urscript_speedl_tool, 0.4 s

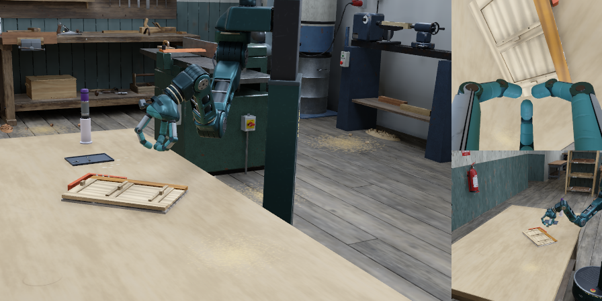R -192 452 1684, -22 95 -20, 90 28 34, 17, tips 0 -17 137, 15 8 136, -15 8 136. Base. Camera 593, 1 26 97, 100 -3 0

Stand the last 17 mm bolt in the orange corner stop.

speedl(in_tool([0.022, -0.016, 0.002, 0.00, 0.01, 0.04]), a=5)
rq_move(225)
set_thumb([0.000, 0.000, 0.000])
set_index([0.000, 0.000, 0.000])
set_middle([0.000, 0.000, 0.000])
set_base([0.000, 0.000, -0.004])
